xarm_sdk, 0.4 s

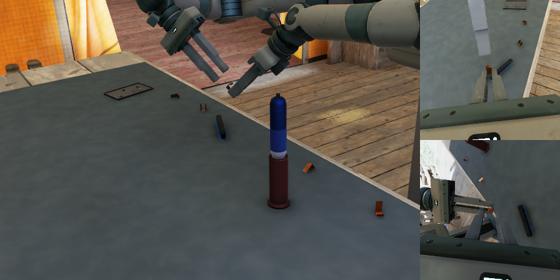R 634 -194 188, -36 61 -71, 35 -61 -71, 30. L 609 -154 143, 35 -61 -71, -87 -50 0, 11. Base. Camera 1250 876 573, -43 -80 -42, -86 50 -6
right.set_servo_cartesian([633.7, -193.9, 188.3, -135.0, 0.3, 30.2])
right.set_gripper_position(198)
left.set_servo_cartesian([609.2, -153.6, 143.4, 179.8, -44.6, -59.9])
left.set_gripper_position(75)
base.move(0.0, 0.0, 0.0)

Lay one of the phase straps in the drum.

right.set_servo_cartesian([632.1, -191.5, 183.7, -135.0, 0.3, 29.9])
left.set_servo_cartesian([609.6, -154.1, 143.3, 179.6, -44.8, -59.7])
left.set_gripper_position(60)
base.move(-0.1, 0.1, 0.0)
